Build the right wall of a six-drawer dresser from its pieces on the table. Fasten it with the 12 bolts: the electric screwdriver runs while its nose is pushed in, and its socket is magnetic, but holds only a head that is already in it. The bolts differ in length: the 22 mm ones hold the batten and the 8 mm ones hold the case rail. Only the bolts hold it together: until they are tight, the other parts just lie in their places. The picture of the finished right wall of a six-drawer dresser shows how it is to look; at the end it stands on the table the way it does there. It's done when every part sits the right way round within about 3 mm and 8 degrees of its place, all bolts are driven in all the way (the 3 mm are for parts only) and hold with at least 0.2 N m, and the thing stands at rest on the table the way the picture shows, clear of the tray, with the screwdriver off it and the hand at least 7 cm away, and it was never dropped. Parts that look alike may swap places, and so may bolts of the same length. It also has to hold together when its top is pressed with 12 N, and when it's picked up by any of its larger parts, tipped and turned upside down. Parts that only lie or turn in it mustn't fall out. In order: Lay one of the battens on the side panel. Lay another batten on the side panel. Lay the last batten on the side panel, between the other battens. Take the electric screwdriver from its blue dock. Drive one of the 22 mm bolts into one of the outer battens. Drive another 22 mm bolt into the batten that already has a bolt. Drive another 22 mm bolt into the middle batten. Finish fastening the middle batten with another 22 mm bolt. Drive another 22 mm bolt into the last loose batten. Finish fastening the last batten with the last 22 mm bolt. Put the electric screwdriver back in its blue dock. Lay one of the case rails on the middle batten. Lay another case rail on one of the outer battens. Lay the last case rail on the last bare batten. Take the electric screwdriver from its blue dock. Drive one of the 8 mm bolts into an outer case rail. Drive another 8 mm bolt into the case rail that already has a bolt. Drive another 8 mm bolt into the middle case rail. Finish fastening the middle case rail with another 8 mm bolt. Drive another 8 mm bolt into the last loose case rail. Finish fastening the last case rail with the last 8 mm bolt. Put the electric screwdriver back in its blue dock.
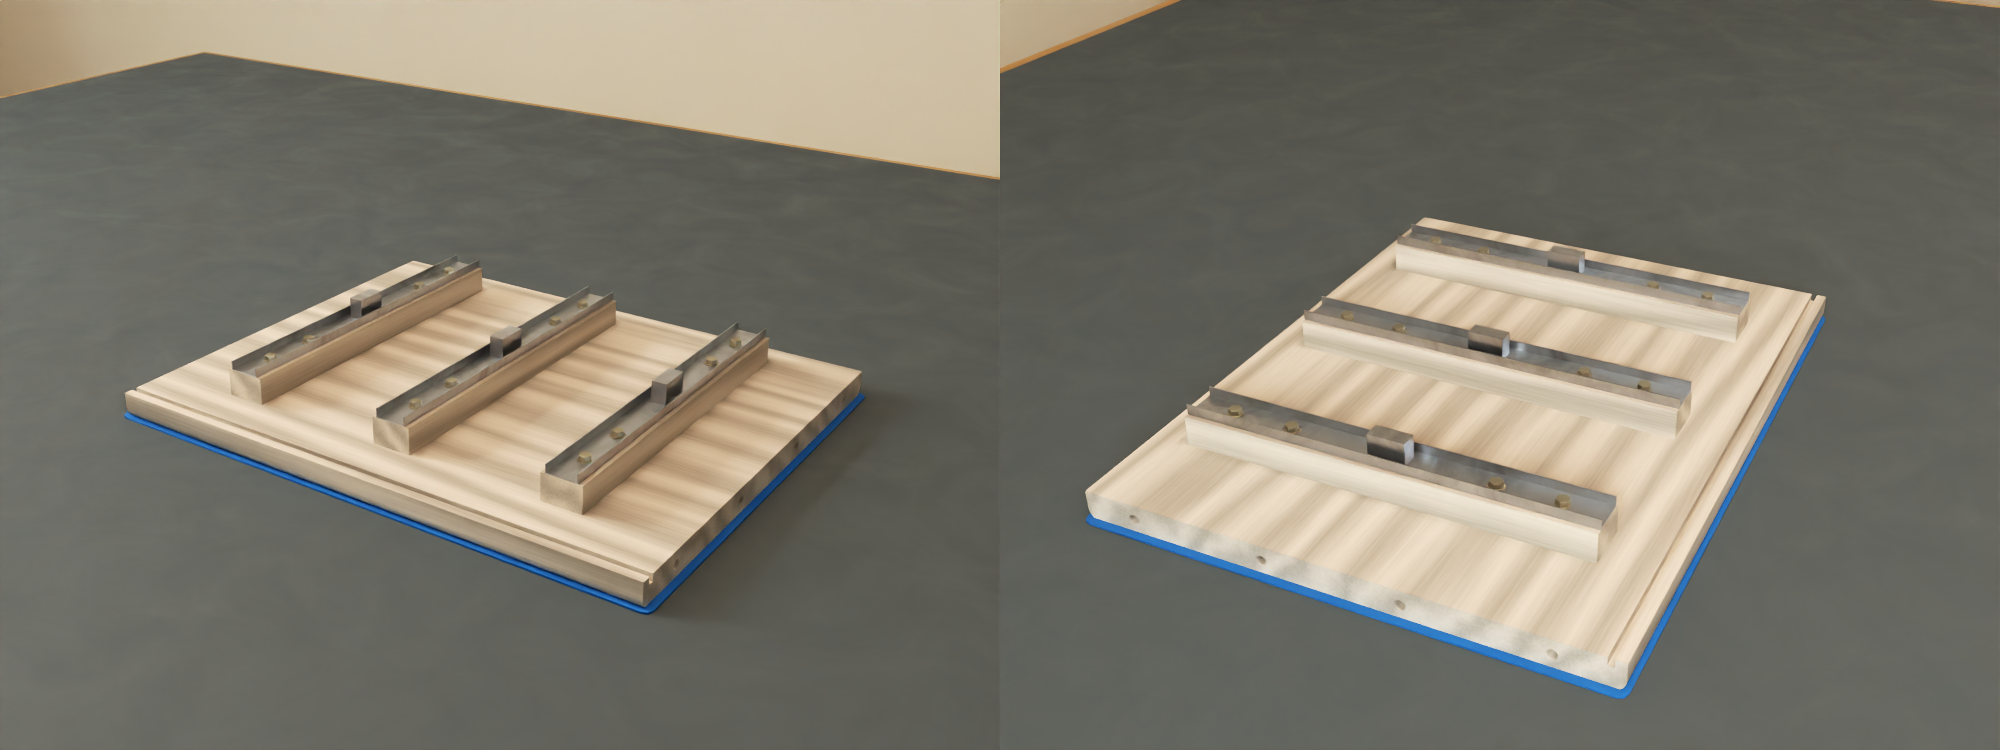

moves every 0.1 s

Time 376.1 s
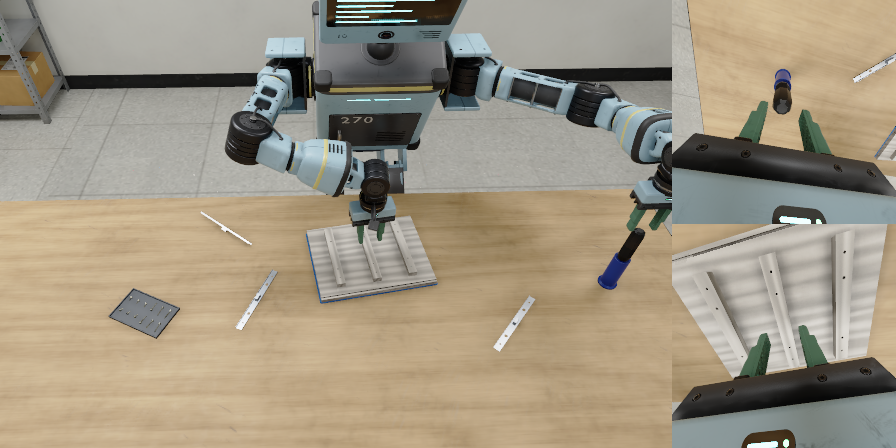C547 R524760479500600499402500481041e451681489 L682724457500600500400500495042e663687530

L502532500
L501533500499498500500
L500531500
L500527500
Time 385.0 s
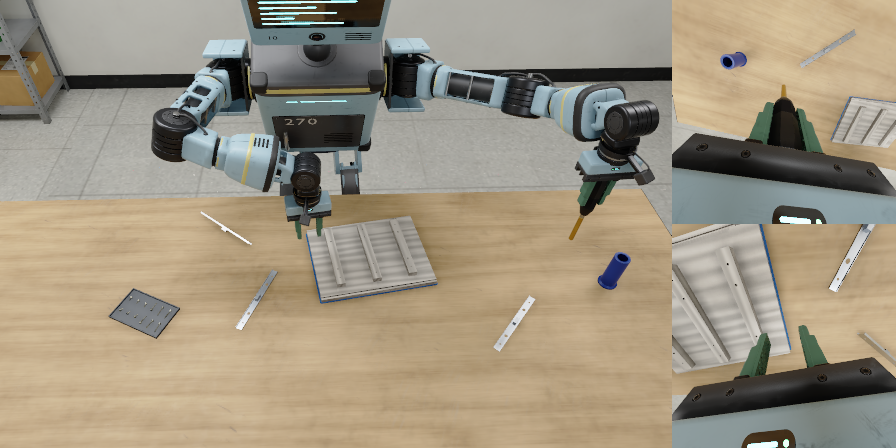C547 R482754477500600499402500481041e408678487 L640700456500600500400500491030e614675522

B500463500
B500464500
B500467500
B500469501
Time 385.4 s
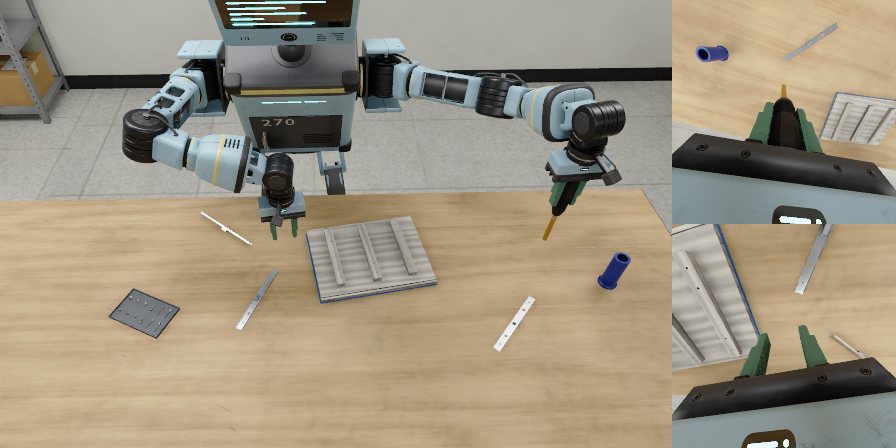C547 R466754477500600499402500481041e392678486 L624699455500600500400500491030e598675521

B500472501
B500474500
B500478500
B501481500
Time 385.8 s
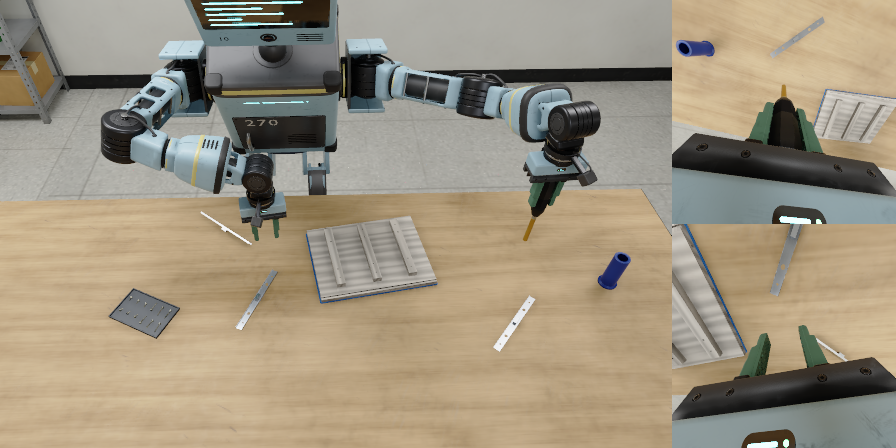C547 R455754476500600499402500480041e381678486 L613700455500600500400500491030e587675521

B501485500
B500489500
B500493500
hold
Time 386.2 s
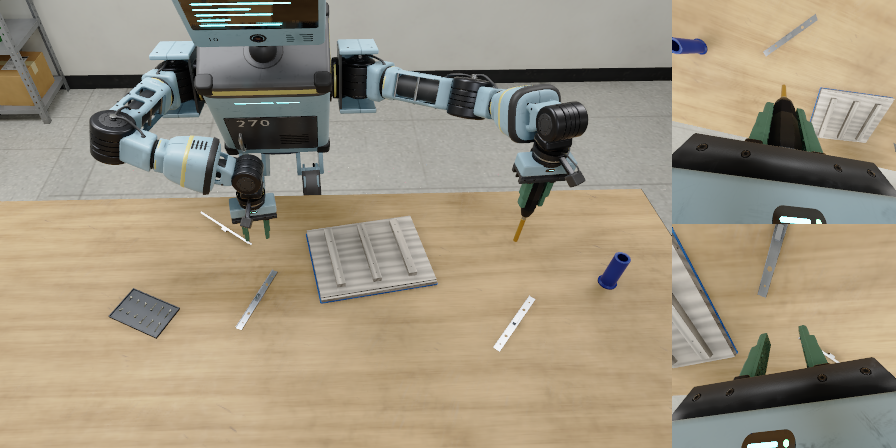C547 R450754476500600499402500480041e376678485 L608700454500600500400500491030e582675521

hold
hold
hold
hold
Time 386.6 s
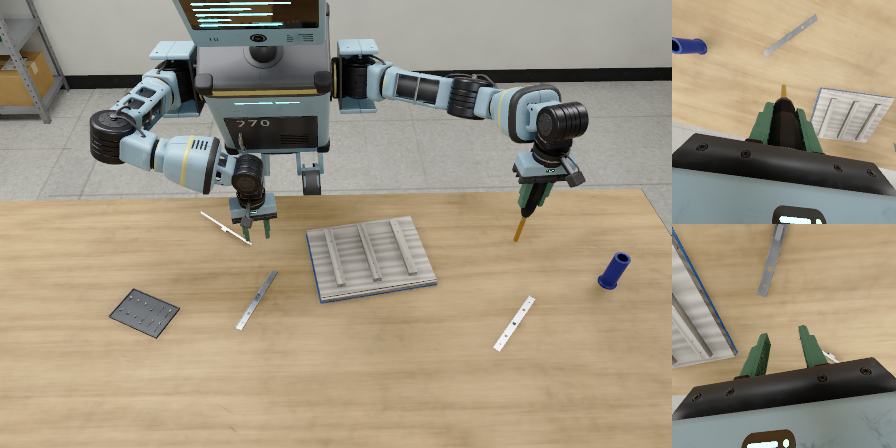C547 R450754476500600499402500480041e376678485 L608700454500600500400500490030e582675521

hold
hold
hold
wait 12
R492501496500502500500
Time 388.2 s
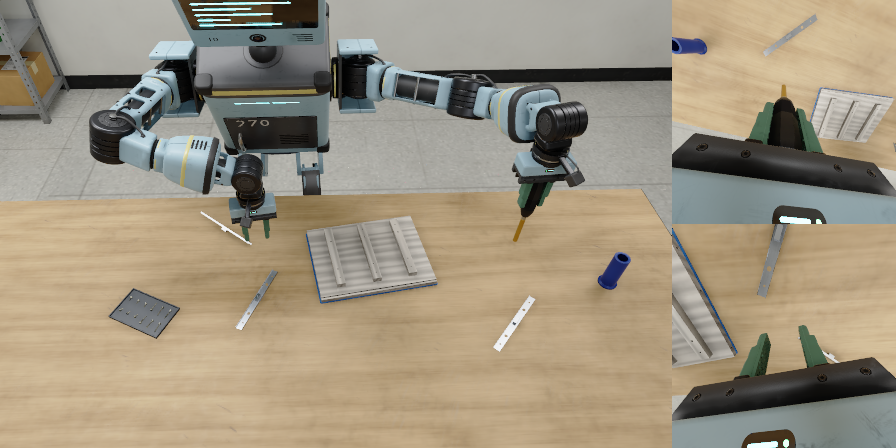C547 R450754476500600499402500480041e376678485 L608700454500600500400500491030e582675521

R481502491500505500500
R470505484500508500500
R462507478500511500468
R457508475500512500500
